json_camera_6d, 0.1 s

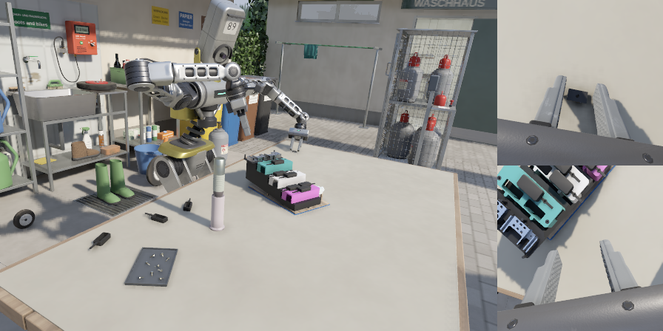R -6 -124 1198, 27 91 31, 0 32 -95, 45. L 261 -96 1905, -27 87 -41, -95 -17 27, 32. Base. Camera 526, 7 -94 -32
{"right": {"position": [-0.006, -0.124, 1.198], "rotation": [0.962, -0.260, -0.086, 0.002, 0.322, -0.947], "gripper": 0.045}, "left": {"position": [0.261, -0.096, 1.905], "rotation": [-0.172, -0.461, -0.870, -0.947, -0.166, 0.275], "gripper": 0.032}, "base": [0.000, 0.000, 0.000]}

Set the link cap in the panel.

{"right": {"position": [-0.006, -0.124, 1.198], "rotation": [0.962, -0.260, -0.087, 0.002, 0.322, -0.947], "gripper": 0.045}, "left": {"position": [0.261, -0.089, 1.907], "rotation": [-0.172, -0.460, -0.871, -0.947, -0.165, 0.274], "gripper": 0.032}, "base": [0.000, 0.000, 0.000]}
